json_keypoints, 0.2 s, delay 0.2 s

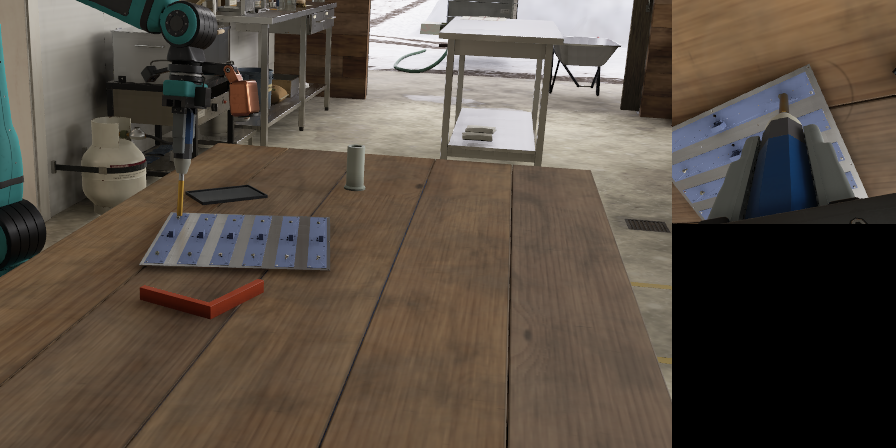R 491 -257 144, -4 -17 -98, 25 95 -17, 31. Base. Camera 712 -1942 502, 4 96 -29, 100 -3 3
{"arm": {"points": [495.8, -236.4, 261.7, 484.2, -281.0, 148.0, 496.9, -232.4, 139.0]}, "base": [0.0, 0.0, 0.000]}

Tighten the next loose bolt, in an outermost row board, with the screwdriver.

{"arm": {"points": [495.0, -240.0, 260.6, 487.3, -269.6, 144.1, 492.3, -250.6, 140.6]}, "base": [-0.1, -0.2, 0.000]}
